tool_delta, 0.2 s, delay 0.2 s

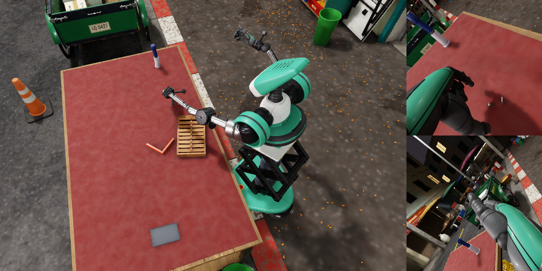R 191 1236 1646, -99 -4 -14, -14 -3 99, 0, tips 64 96 80, 23 80 105, 5 84 111, -13 78 105, -32 68 91. L -247 1534 1361, -1 100 3, 14 3 -99, 53, tips 15 0 124, 15 -93 126, 6 -43 74, -10 -40 66, -22 -39 59. Base. Camera 1579, -1 83 56, 100 2 0

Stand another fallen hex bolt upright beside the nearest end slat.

R501500500500500500500t500500500i499499500m500500500r500500500 L506506500500499475475t501482482i501516482m500500500r500500500l500500500
